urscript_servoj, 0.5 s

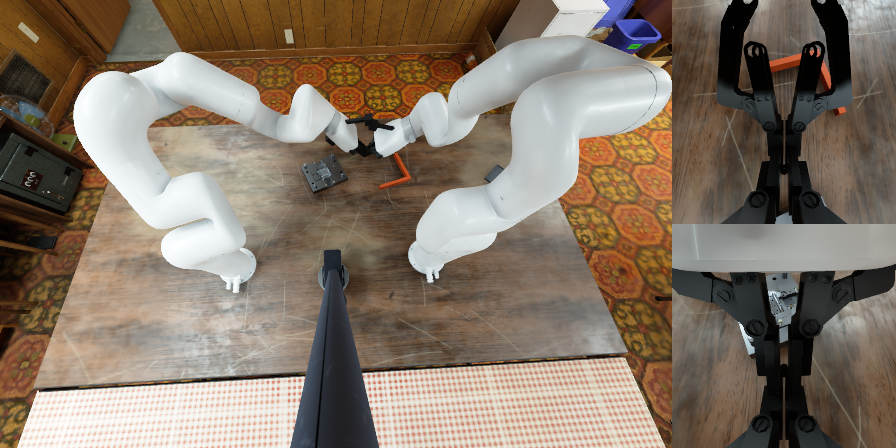R joints 3 4 3 142 69 54 42, 438 -145 111, 0 77 -64, 100 -1 0, 2. L joints -17 34 64 126 4 11 -59, 438 -112 136, 1 -64 -77, -100 0 -1, 6. Camera -104 -3 782, 36 -2 -93, -5 -100 0
servoj([0.0474, 0.0736, 0.0512, 2.4852, 1.2070, 0.9502, 0.7391]) # right
rq_move(250) # right
servoj([-0.3037, 0.6017, 1.1158, 2.2069, 0.0743, 0.1974, -1.0320]) # left
rq_move(238) # left

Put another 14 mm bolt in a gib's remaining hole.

servoj([0.0475, 0.0732, 0.0513, 2.4844, 1.2047, 0.9505, 0.7417]) # right
rq_move(207) # right
servoj([-0.3054, 0.6092, 1.1167, 2.2061, 0.0644, 0.1961, -1.0288]) # left
rq_move(255) # left
